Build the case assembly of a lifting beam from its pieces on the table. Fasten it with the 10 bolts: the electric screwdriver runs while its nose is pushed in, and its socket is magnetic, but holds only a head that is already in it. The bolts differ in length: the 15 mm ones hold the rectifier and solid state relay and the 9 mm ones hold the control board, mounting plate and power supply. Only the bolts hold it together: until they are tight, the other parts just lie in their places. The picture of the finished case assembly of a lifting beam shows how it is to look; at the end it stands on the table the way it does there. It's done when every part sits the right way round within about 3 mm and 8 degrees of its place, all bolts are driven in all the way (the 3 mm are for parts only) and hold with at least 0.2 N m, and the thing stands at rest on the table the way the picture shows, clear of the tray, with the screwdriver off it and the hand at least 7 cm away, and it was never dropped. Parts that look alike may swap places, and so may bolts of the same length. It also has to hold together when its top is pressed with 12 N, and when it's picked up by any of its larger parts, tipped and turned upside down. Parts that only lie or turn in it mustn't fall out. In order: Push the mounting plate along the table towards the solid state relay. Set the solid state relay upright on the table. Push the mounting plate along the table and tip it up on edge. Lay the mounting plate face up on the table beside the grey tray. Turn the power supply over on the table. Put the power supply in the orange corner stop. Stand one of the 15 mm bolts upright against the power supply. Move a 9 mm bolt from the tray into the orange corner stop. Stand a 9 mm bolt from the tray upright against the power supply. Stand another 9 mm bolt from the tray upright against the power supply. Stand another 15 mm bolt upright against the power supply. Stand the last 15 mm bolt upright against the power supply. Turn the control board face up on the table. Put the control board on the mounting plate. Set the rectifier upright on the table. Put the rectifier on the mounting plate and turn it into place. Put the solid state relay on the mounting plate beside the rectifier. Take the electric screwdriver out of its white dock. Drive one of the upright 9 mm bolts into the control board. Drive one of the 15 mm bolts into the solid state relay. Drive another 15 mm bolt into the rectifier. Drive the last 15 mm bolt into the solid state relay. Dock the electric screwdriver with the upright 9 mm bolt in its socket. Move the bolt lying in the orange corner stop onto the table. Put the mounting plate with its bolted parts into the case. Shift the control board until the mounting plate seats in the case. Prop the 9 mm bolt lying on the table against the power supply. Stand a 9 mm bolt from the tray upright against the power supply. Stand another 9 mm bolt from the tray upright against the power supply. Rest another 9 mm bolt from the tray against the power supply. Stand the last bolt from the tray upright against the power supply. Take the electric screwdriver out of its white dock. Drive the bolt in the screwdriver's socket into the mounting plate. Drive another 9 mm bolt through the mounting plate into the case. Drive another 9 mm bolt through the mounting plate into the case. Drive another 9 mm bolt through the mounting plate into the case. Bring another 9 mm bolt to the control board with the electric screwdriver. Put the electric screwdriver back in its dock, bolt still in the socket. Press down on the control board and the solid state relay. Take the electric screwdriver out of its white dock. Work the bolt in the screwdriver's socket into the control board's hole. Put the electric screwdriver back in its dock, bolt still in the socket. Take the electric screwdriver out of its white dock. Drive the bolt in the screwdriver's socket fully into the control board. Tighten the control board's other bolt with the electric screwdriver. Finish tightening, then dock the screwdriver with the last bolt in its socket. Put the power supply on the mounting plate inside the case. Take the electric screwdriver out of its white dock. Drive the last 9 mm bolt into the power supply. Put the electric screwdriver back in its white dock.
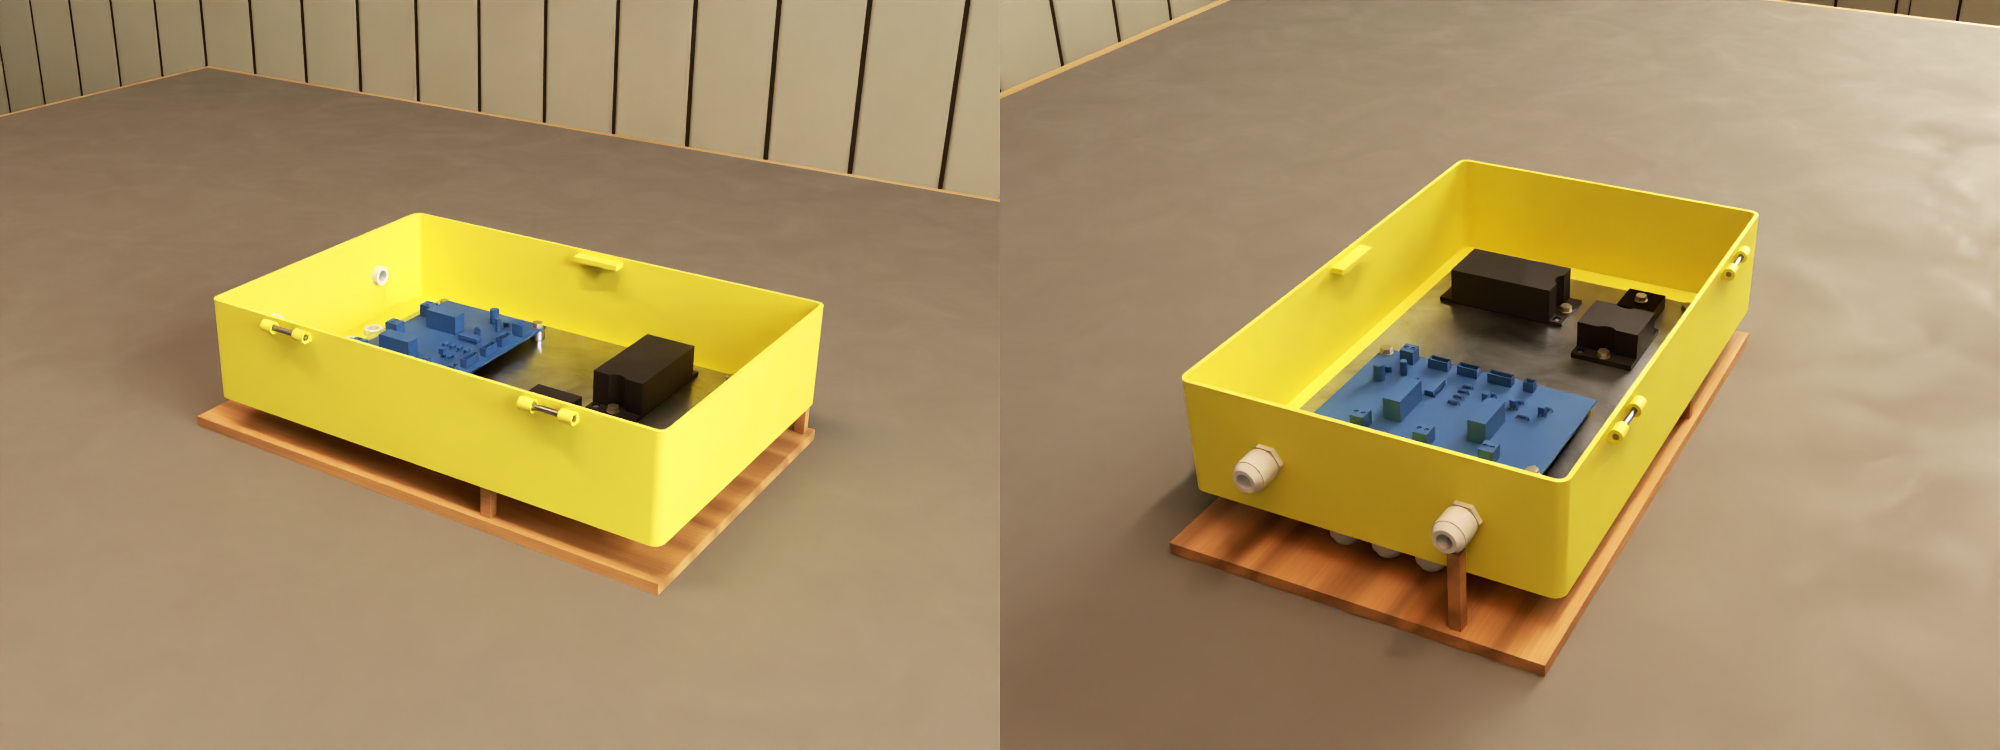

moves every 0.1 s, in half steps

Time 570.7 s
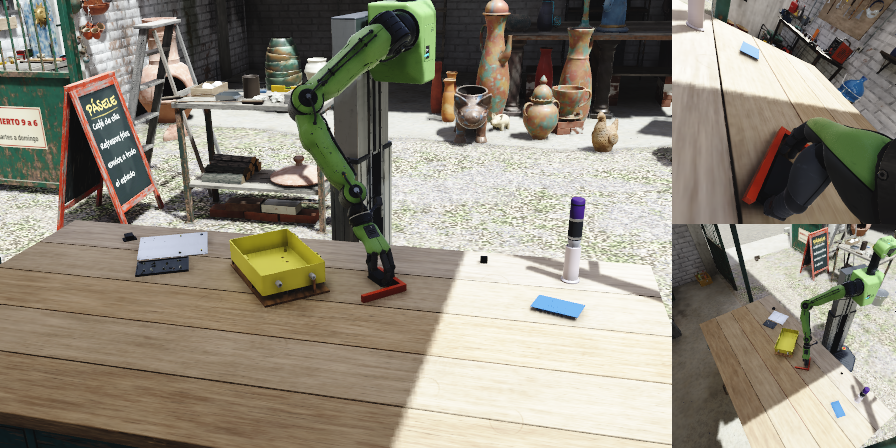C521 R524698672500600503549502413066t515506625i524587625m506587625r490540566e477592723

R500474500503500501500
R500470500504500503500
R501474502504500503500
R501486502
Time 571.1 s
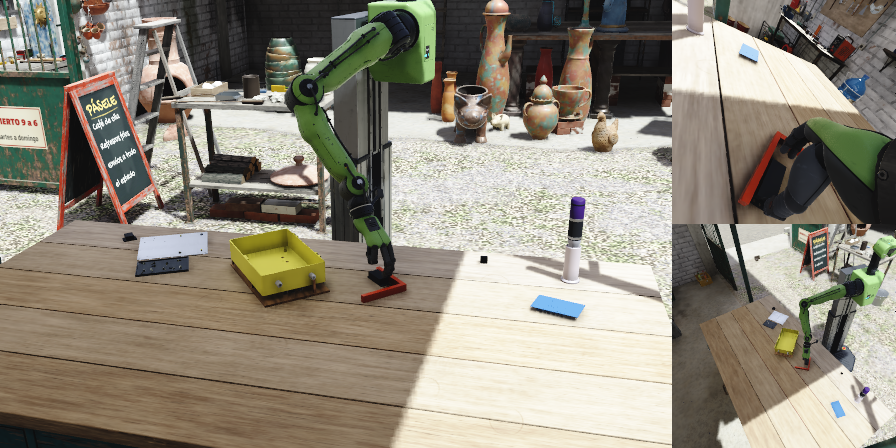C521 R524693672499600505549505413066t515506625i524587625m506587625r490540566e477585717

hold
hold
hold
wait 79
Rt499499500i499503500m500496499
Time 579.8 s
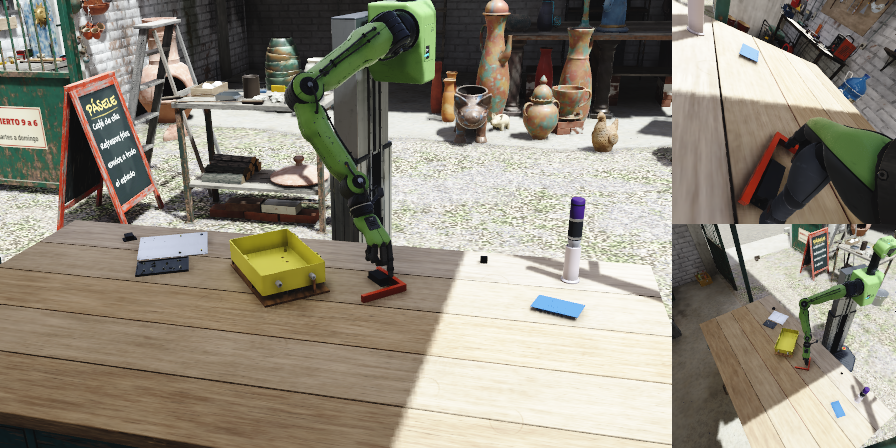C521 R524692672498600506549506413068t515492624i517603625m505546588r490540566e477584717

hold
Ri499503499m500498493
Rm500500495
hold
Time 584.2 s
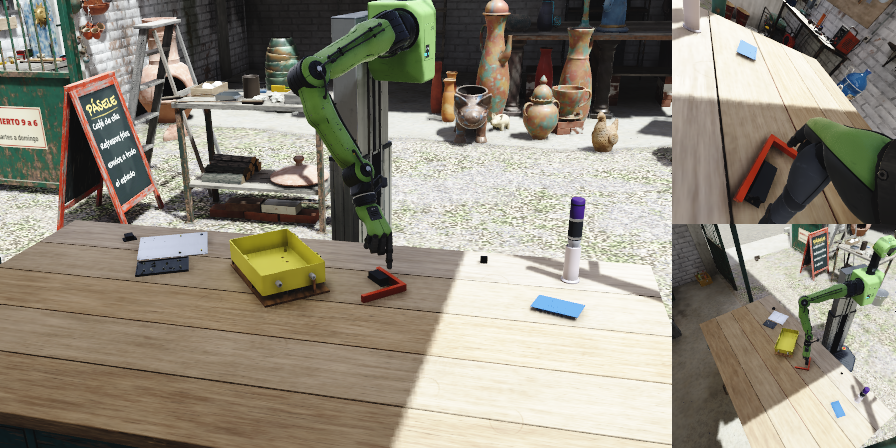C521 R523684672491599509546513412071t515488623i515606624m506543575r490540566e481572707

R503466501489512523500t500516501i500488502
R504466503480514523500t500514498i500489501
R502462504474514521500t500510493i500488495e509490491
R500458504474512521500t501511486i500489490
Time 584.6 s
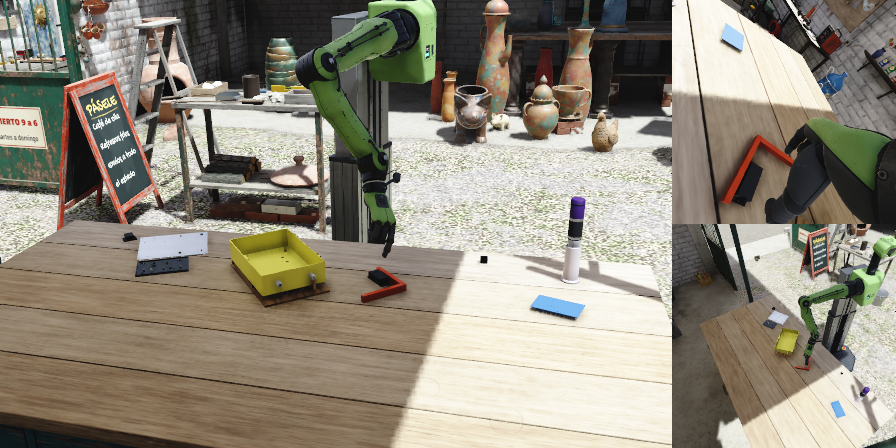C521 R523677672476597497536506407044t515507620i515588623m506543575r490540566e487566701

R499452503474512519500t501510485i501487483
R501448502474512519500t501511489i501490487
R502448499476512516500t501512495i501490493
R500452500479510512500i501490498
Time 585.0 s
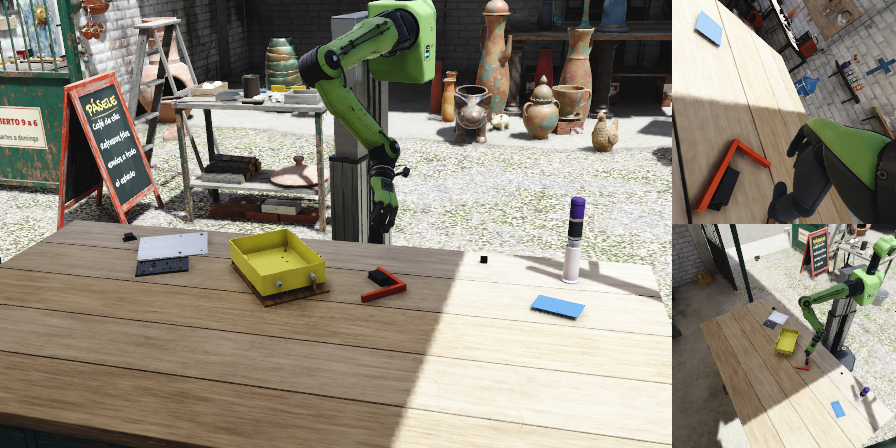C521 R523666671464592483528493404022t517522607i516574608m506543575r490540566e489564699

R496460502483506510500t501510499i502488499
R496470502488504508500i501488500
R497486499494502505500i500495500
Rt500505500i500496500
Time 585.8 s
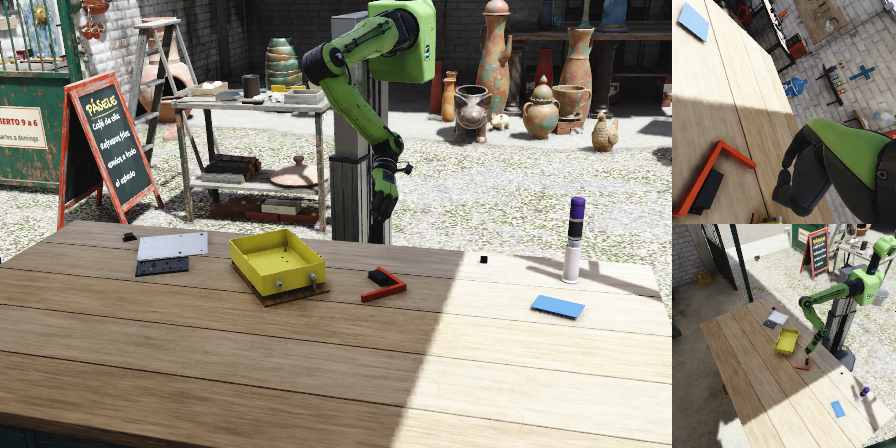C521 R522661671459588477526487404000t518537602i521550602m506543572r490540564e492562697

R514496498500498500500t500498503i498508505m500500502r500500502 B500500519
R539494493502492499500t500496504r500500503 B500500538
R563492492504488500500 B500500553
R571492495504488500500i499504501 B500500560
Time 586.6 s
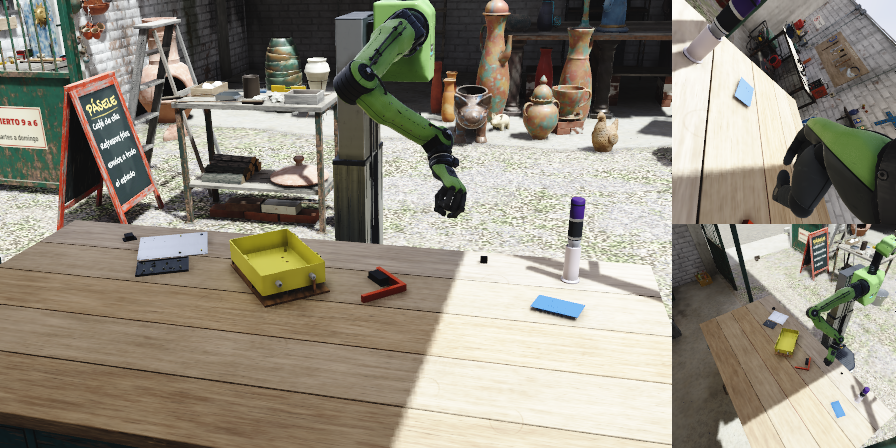C521 R565660671467589468552489415002t518534606i518560608m506543575r490540566e511574694

R431506495495512498500 B486500499
R441506497497510499500 B472500498
R460504504497508499500 B458500499
R476500505 B447500499
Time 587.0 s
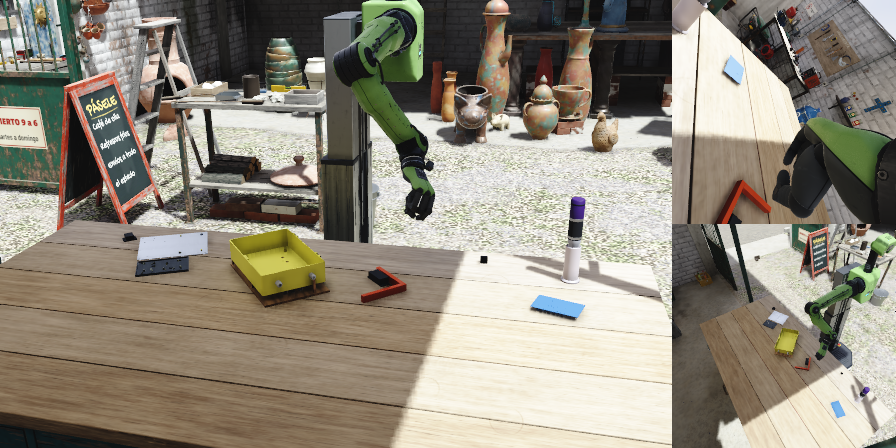C521 R543661673465588469546487412002t518534606i518560608m506543575r490540566e510562691

B439500499
B437500500
B439500500
B445500500
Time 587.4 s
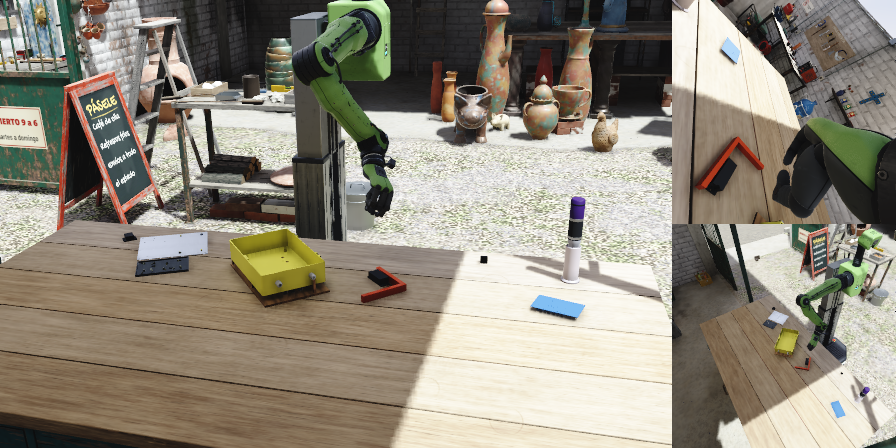C521 R518661681465588469546487412002t518534606i518560608m506543575r490540566e485562698

B454500500
B467500500
B482500500
R504502498 B495500497
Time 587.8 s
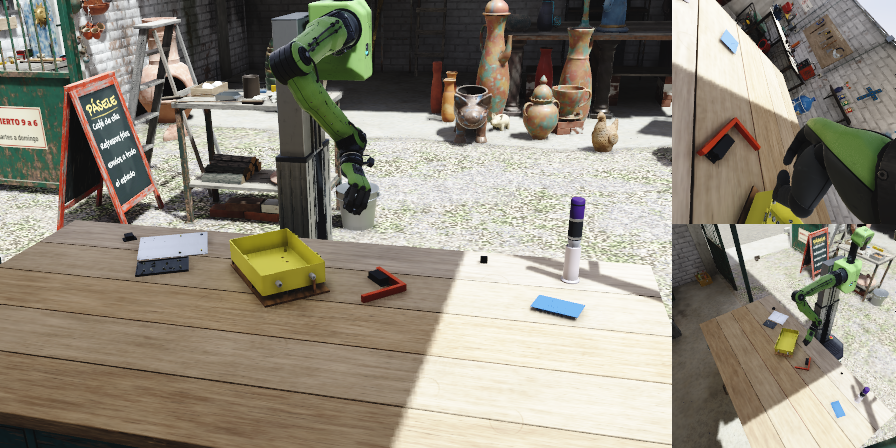C521 R506661684466589469546486412002t518534606i518560608m506543575r490540566e471562702

R497504499501502502500 B501500488
R482506500499506503500 B501500476
R462508500498510501500 B500500462
R451510503498514501500 B500500451
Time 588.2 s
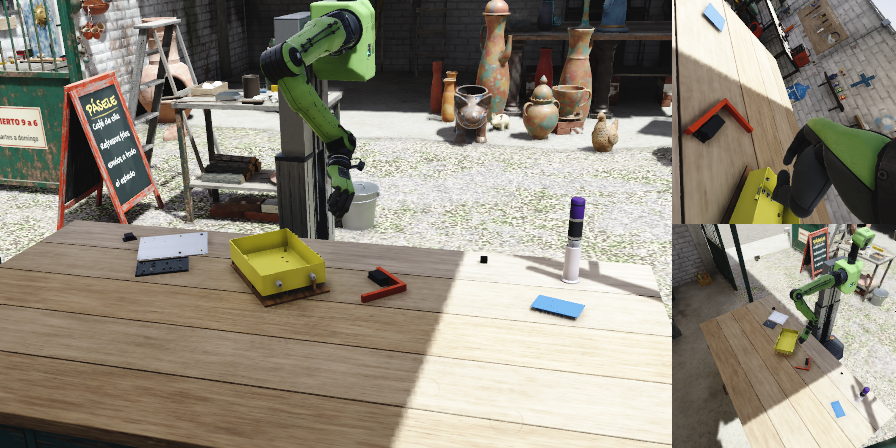C521 R490663684461588473535486407002t518534606i518560608m506543575r490540566e463562704

R452510505499514503500 B500500441
R461510505499514503500 B500500433
R468508506499510503500 B500500427
R471506509499510503500 B500500422
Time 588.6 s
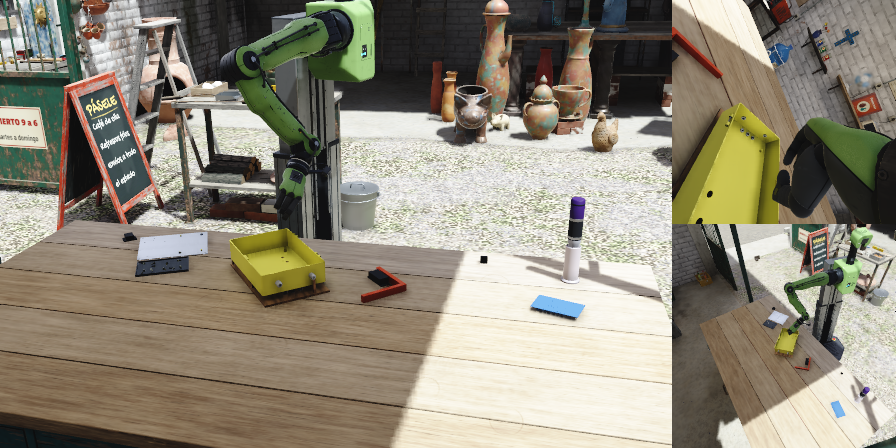C521 R455665690453587484507486401002t518534606i518560608m506543575r490540566e436565716

R476506509499508503500 B500500419
R484504508 B500500419
R493500503500502500500 B500500421
R502498499 B500500424
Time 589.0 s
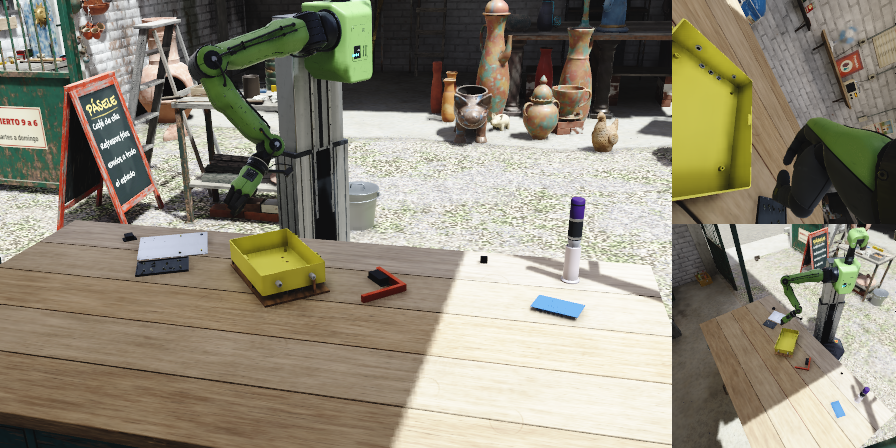C521 R421665705450587497481486403002t518534606i518560608m506543575r490540566e411566735

R509498496500498500500 B500500429
R512496492500496500500 B500500437
R518494487499492498500 B500500446
R525492482499490498500 B500500457
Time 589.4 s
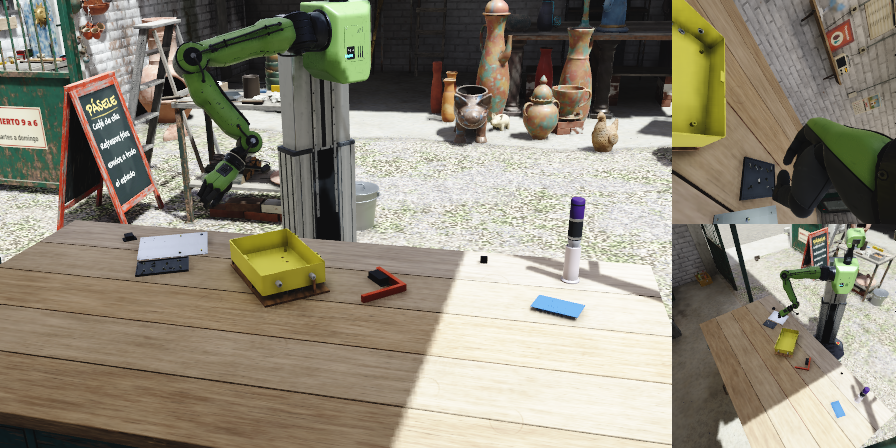C521 R405665716451587504468486406002t518534606i518560608m506543575r490540566e395565751

R531490477499488498500 B500500468
R533488471499488498500 B500500481
R535488470499486498500
R533488471500486496500
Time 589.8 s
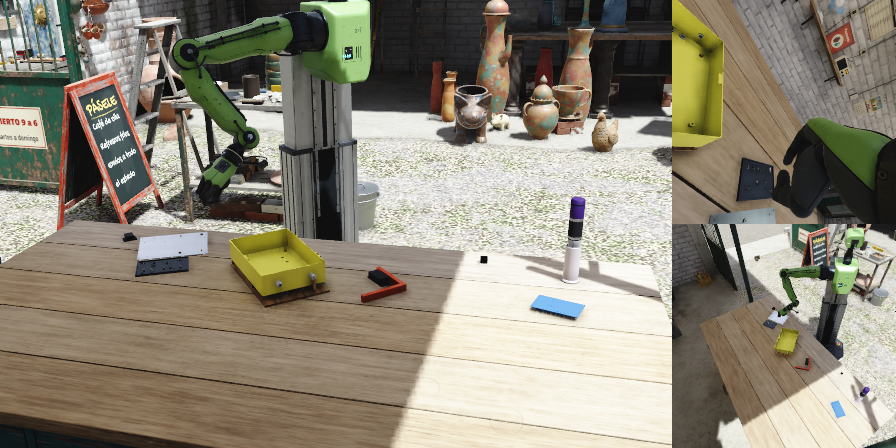C521 R405662716452588502472486405002t518534606i518560608m506543575r490540566e393563752

R528492476501490497500
R519496484501494497500
R508498494
hold
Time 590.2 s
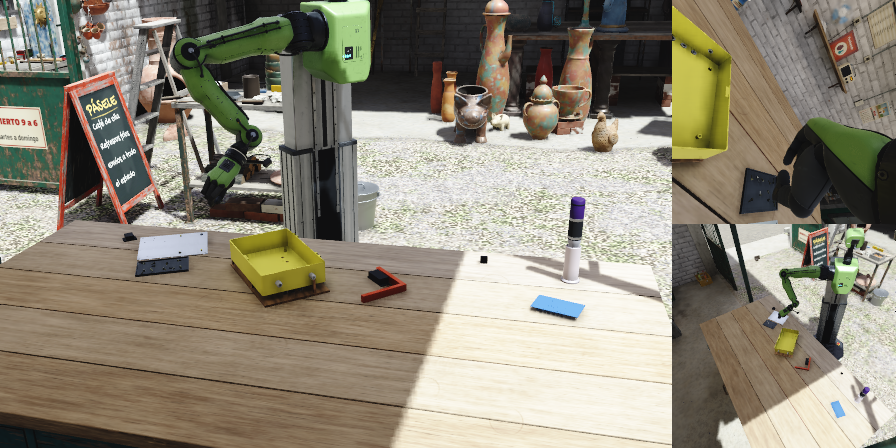C521 R408661713454589500476487404002t518534606i518560608m506543575r490540566e394562750

hold
hold
hold
hold
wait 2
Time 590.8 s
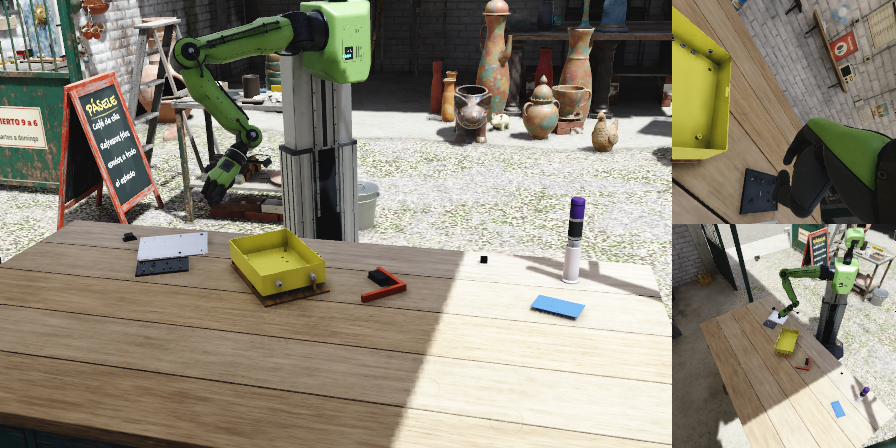C521 R408662713454589500476487404002t518534606i518560608m506543575r490540566e394562750

hold
R496506495499502498500
R483518484498504492500
R468532471495508485500
R454544460494512478500
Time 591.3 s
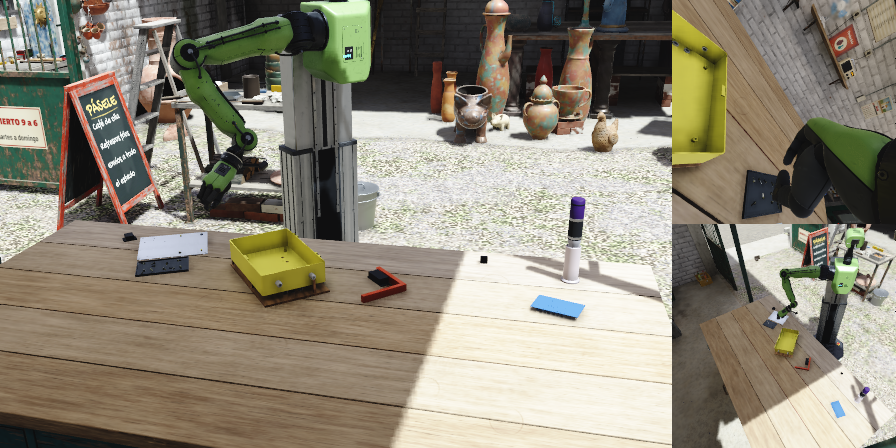C521 R405665710458591500472487405002t518534606i518560608m506543575r490540566e393564753

R446550455493514475500
R437550457491514471500
R434550463490514469500
R434550469489514468500
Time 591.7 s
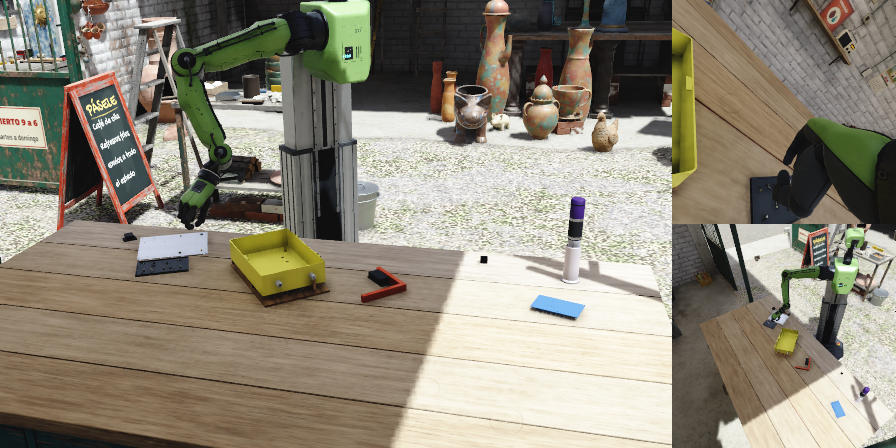C521 R393676701477597499460489409002t518534606i518560608m506543575r490540566e390572762

R439550478489514468500
R442552490489514468500
R449552500489512468500
R460548508490510469500
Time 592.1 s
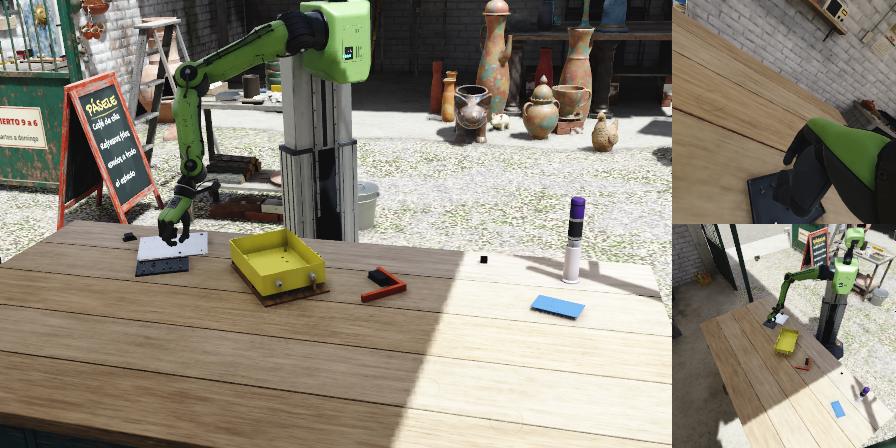C521 R382687699500600493449494414002t518534606i518560608m506543575r490540566e391583770

R468544513490510474500
R477538517492508479500
R484530517494506483500
R489522514496504486500
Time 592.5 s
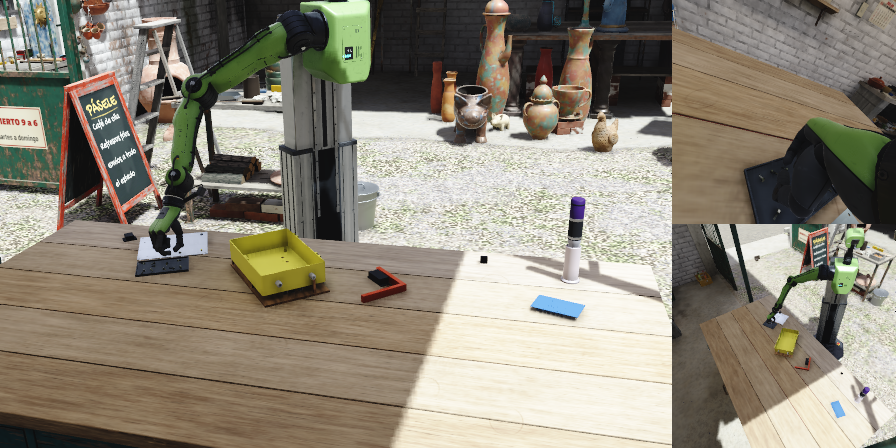C521 R378695702516598487444498417002t518534606i518560608m506543575r490540566e395593775

R494518512496504491500
R497514508497502495500
R499510503
R498506501
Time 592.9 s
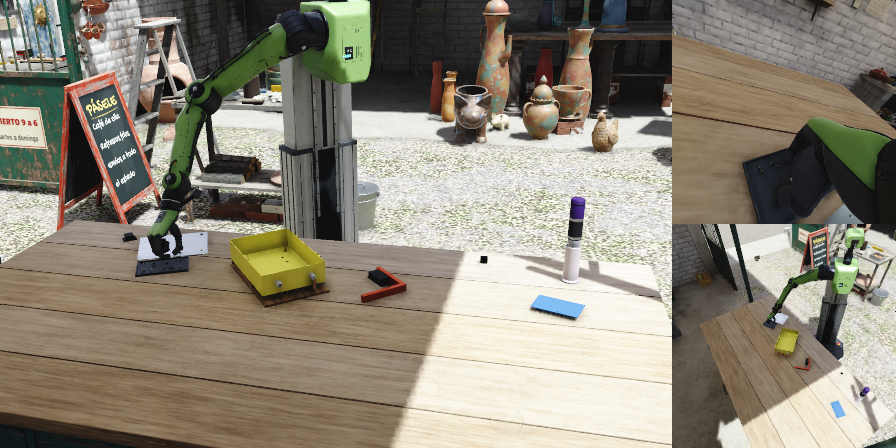C521 R377698704520597485443500418002t518534606i518560608m506543575r490540566e397596776

R500502500
hold
hold
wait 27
R499500498500502500500
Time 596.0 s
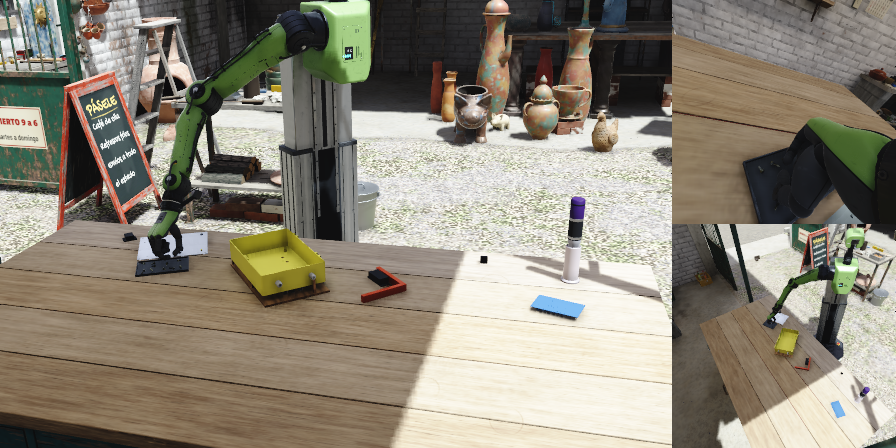C521 R377698704520597485443499418002t518534606i518560608m506543575r490540566e397597776

R501500493498504501500
R501510488496504502500
R500528487495506503500
R501536488495506503500
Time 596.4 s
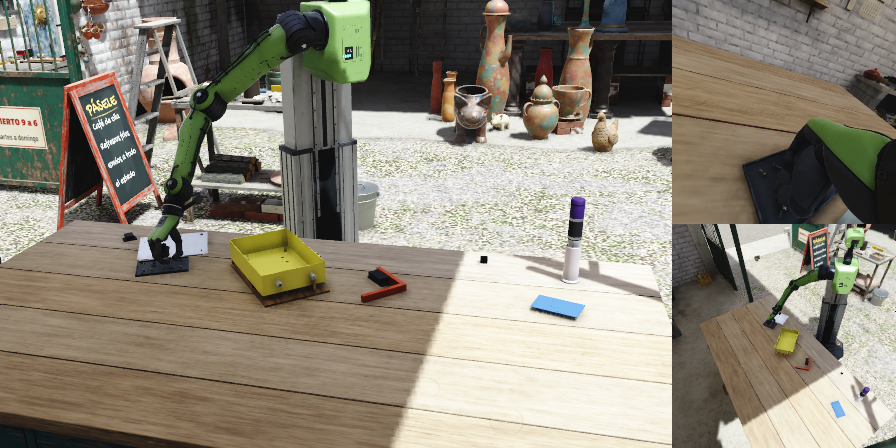C521 R377702702519597482440497420002t518534606i518560608m506543575r490540566e400601776

R502526486496506502500
R500512487497504504500
R498506487499504503500
R499506489498504501500
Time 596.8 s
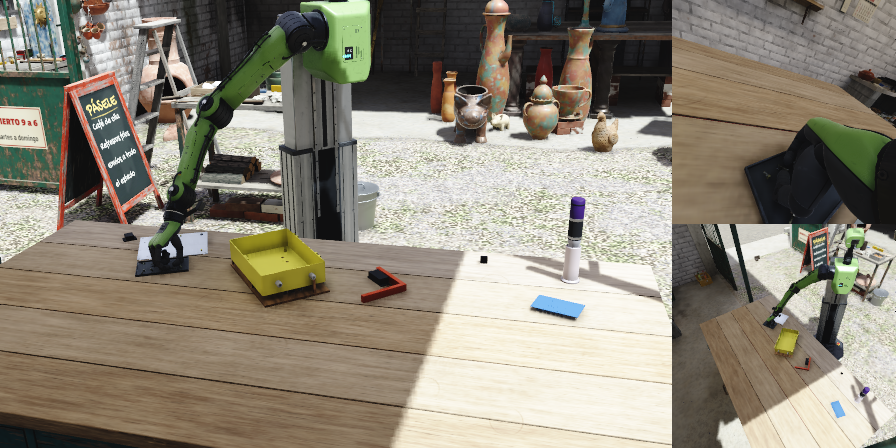C521 R377705699516597480437494422002t518534606i518560608m506543575r490540566e405606773

R499508494
R501508497
R500510500t499499501
R500512500500500500500t499499502
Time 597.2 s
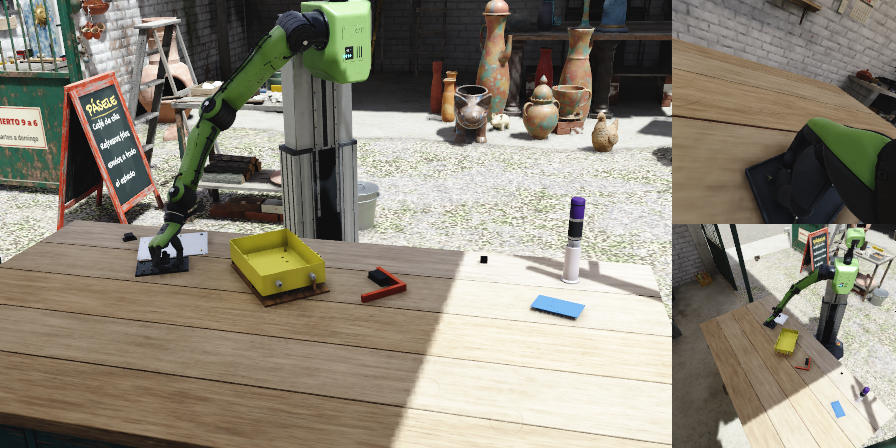C521 R377705699516596478437493423002t518535604i518560607m506543575r490540566e407608772

Rt499498503
hold
hold
Rt498497504
hold
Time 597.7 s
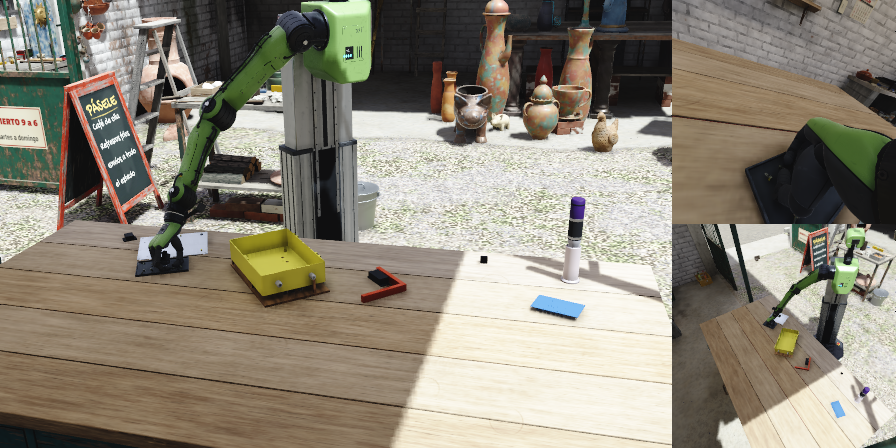C521 R377705699516596478437493423001t518535605i518560608m506543575r490540566e407608772

Rt499499502i500499500
Rt500502501i501497499m500500498r500500498
Rt500504499i501495497m500500497r500500497
Ri501495498m500500497
Rt500503500m500500497r500500497
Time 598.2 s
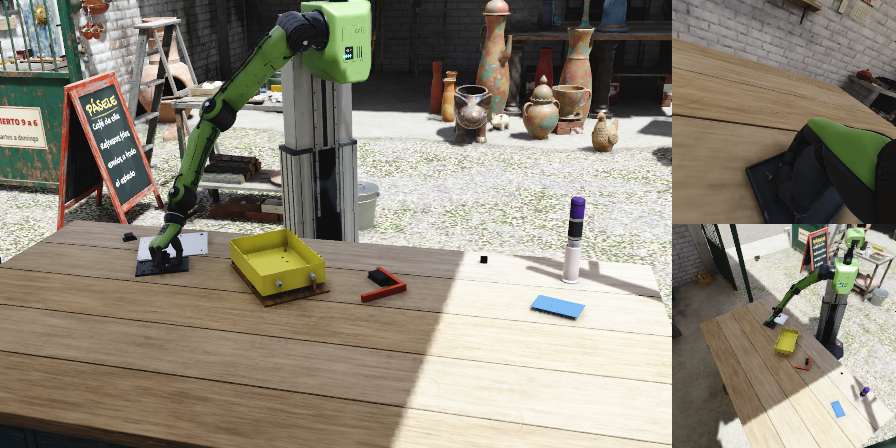C521 R377706699516596479437493423000t519540602i519555605m506543571r490540563e407608772

Ri500498500m500500497r500500497
Rm500500497
Rt499502501i500498500m500500497r500500497
Rm500500497
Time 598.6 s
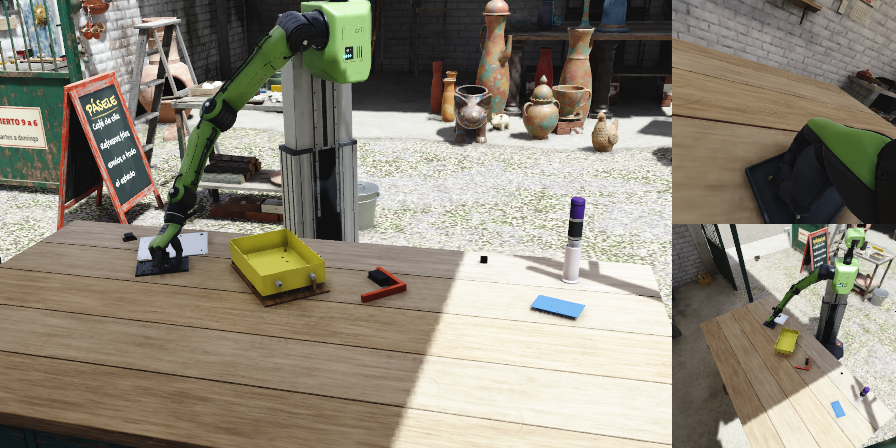C521 R377706698516596478437493423000t519540603i519554605m506543568r490540560e407608772

Rm500500497r500501497
Ri500497500m500500497
Rt500502500r500501498
Rm500501498r500501498
Rt500503500r500501499
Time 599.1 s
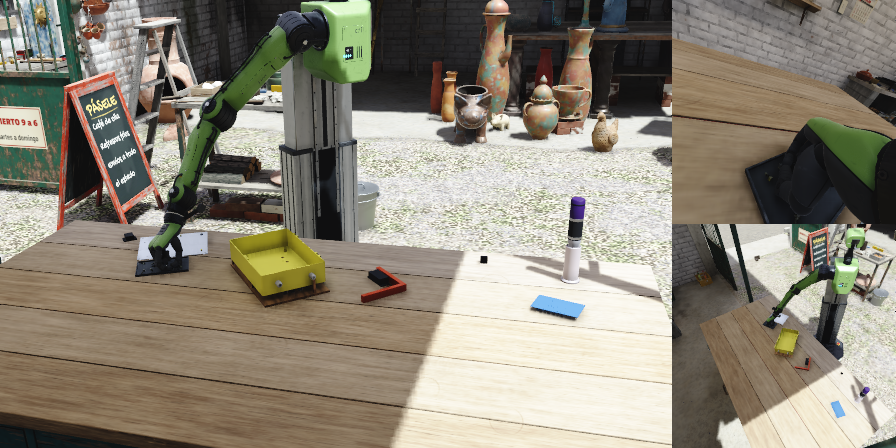C521 R377706698516596478437493423000t518540603i519554606m506544564r490542557e407608772

R501508502m500501499r500502499
Rm500501499
R500506500
Ri501497499
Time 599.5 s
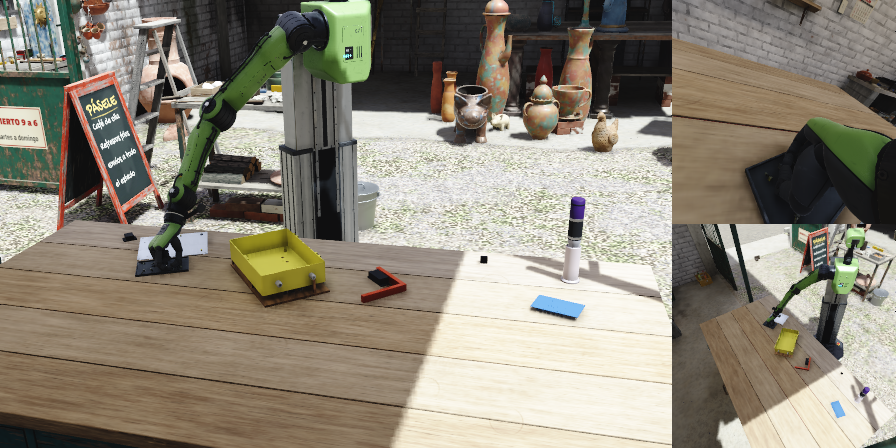C521 R377705698516596478437493423000t518540604i519554606m506545563r490544556e407608772

hold
hold
Rt500504499
R501504502
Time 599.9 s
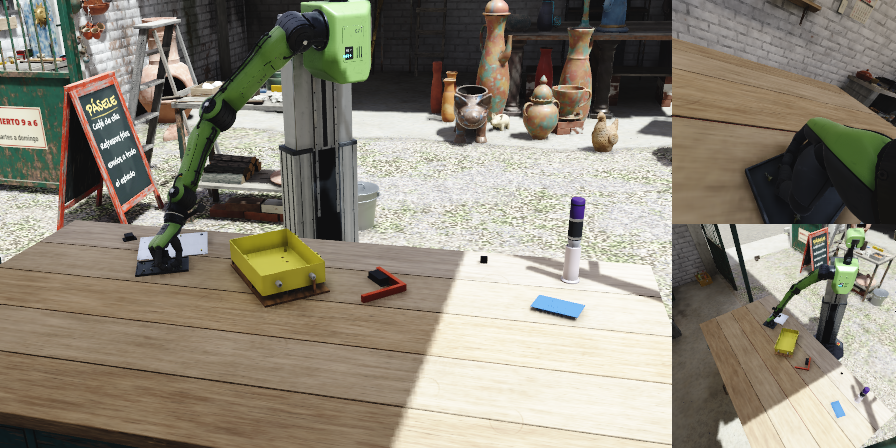C521 R377705698516596478437493423000t518540604i520554606m506545562r490544556e407608772

hold
Ri500496498
hold
hold
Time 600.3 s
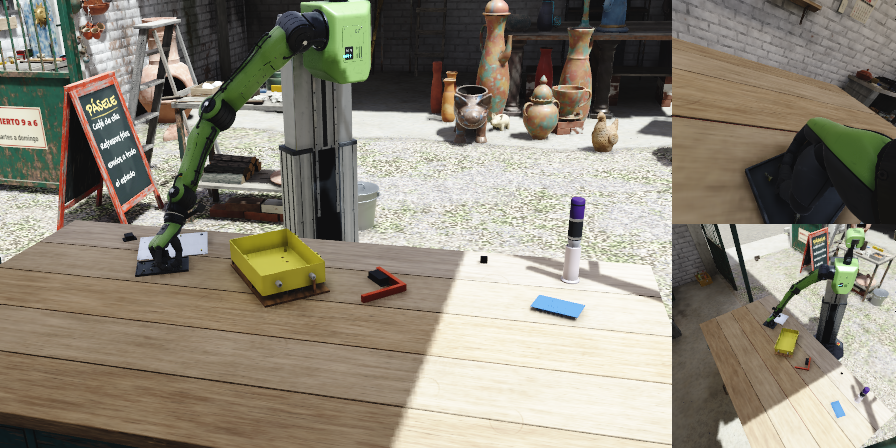C521 R377705698516596479437494423000t518541604i519554606m506545562r490544556e407608772

hold
R500502500
hold
hold
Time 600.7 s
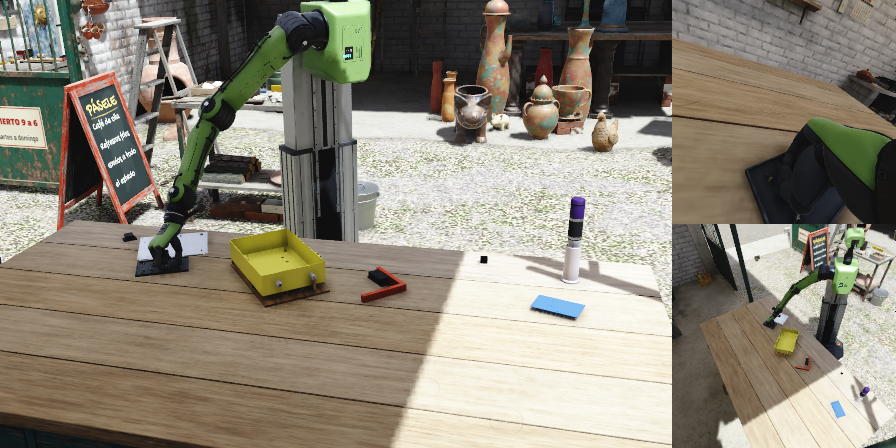C521 R377705698516596479437494423000t518540604i519554606m506545562r490544556e406608772

hold
hold
R501500502
hold
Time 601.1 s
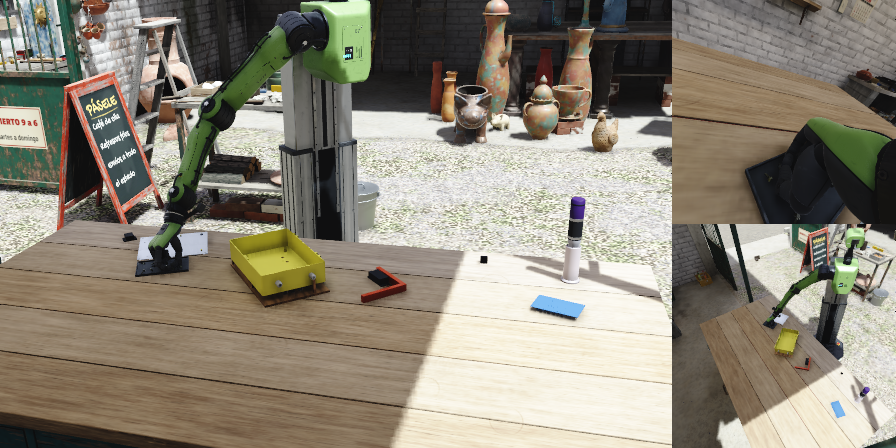C521 R377705699516596479437494423000t518541604i519554606m506545562r490544556e406608772

R500496500t501504498
R500494500
R500490500500500500500
R500488500
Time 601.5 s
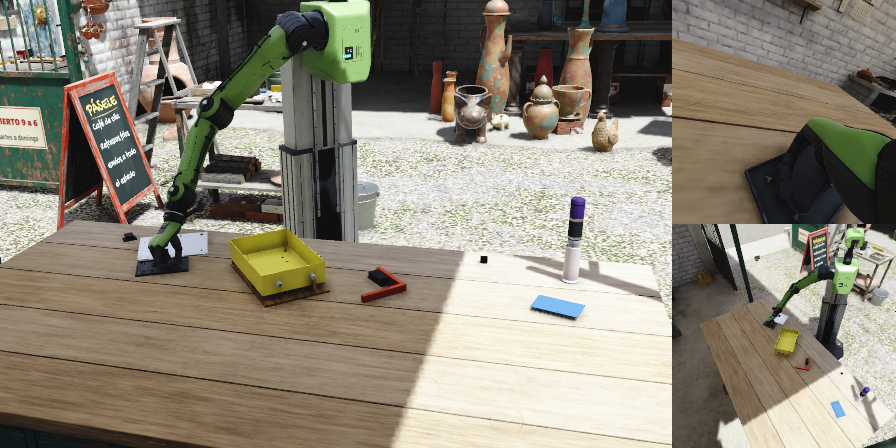C521 R377704699517596479437494423000t518541604i519554606m506545562r490544556e405606773

R500488500
R503494501500498500500i501496499
R501498502
R500500500500500500500t500505498
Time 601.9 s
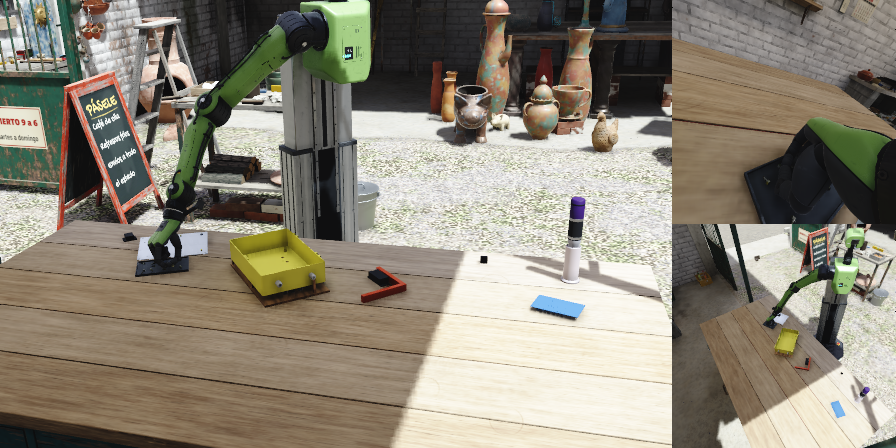C521 R377703699517596480437495422000t518540605i519553607m506545562r490544556e404605774

R500500500
hold
hold
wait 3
Rt501506497
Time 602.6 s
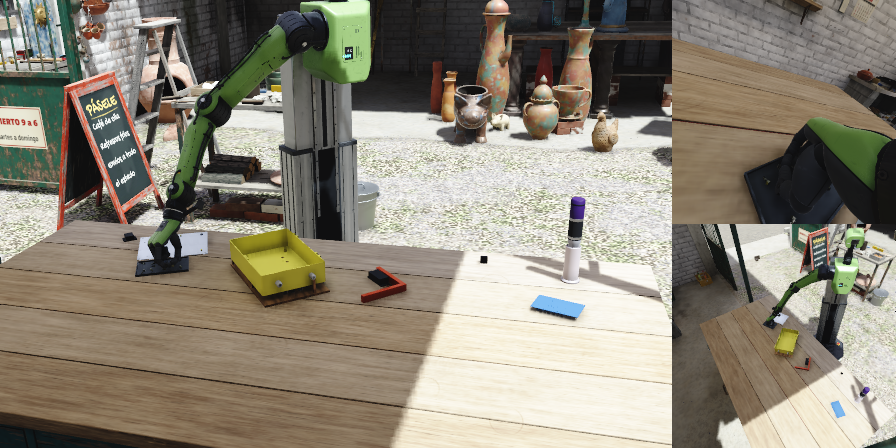C521 R377703699517596480437495423000t518541605i520553607m506545562r490544556e404605773

hold
hold
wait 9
R500496500
R500490500
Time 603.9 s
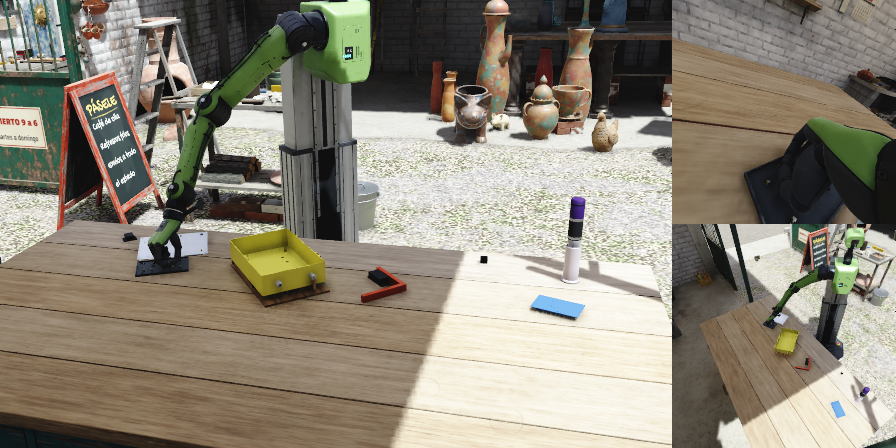C521 R377703699517596480437495423000t518541605i520554607m506545562r490544556e403605774

R500482500502500499500
R500470500
R503458496502504499500
R511446490503510501500t501506496
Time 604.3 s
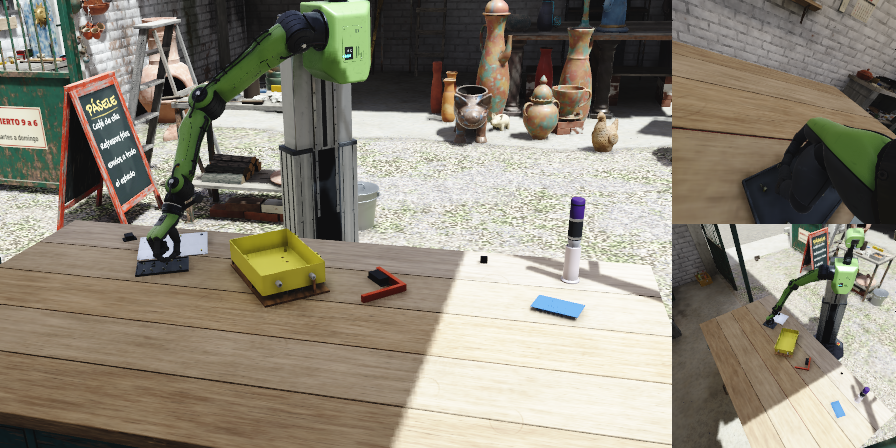C521 R377697698517597481436496423000t518541605i520554607m506545562r490544556e398598774

R521440483502516499500
R532438478498524501500
R541442479494530501500i500496498
R547446478488534503500
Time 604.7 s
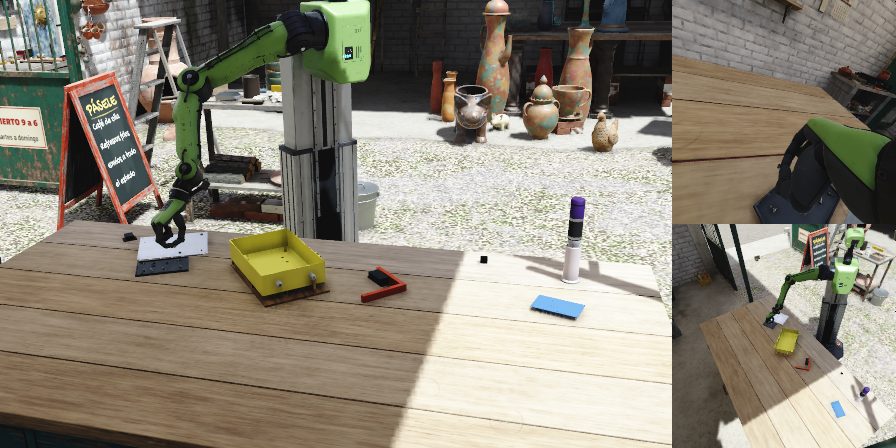C521 R382685694513596477425495435000t518541605i519554607m506545562r490544556e392584770

R546456480486534504500
R546464485486534507500
R544472490486534509500
R544478495491534509500
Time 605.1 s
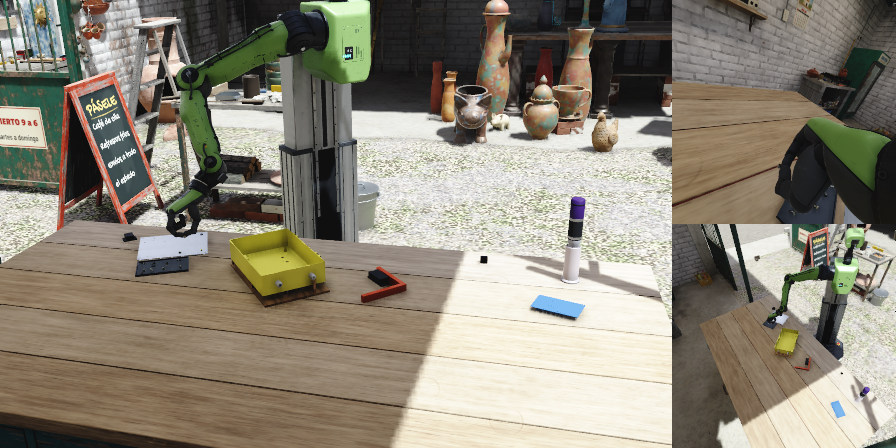C521 R391677690502594465411485456000t518541605i519553607m506545562r490544556e393585768

R543480497494536510500
R545482501497538508500
R545482505500538504500
R545484512501538502500
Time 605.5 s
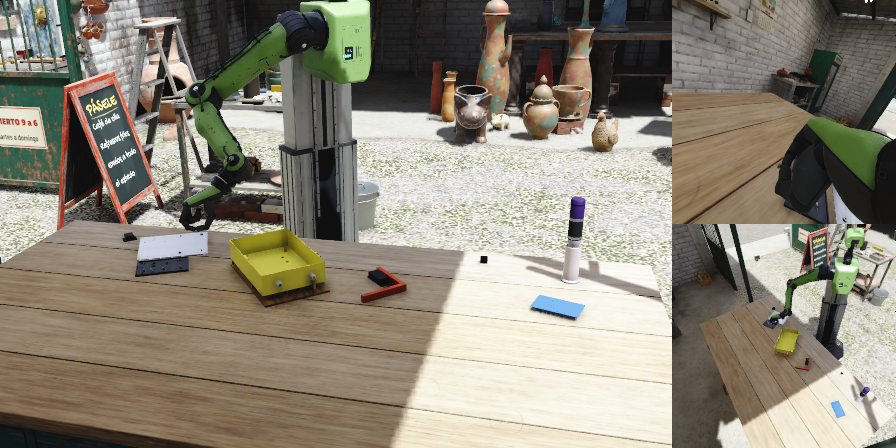C521 R400673690487593464404480481000t518541605i519553607m506545562r490544556e399597769

R545486516500536500500
R543488522501536497500i501497499
R541488527498536496500
R537490527498532496500
